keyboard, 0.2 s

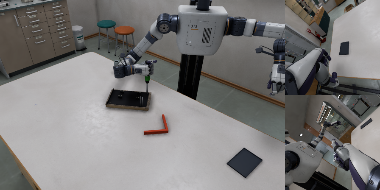R 74 619 1192, 74 -7 67, 67 -5 -74, 0, tips 54 100 78, 23 35 61, 6 28 62, -11 29 66, -28 40 74. L 604 600 842, 0 100 0, 29 0 96, 29, tips 16 -17 107, 16 -77 107, 6 -44 74, -10 -40 66, -21 -39 59. Base. Camera 856, 0 59 81, 100 0 0

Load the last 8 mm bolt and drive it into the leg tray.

R> f3
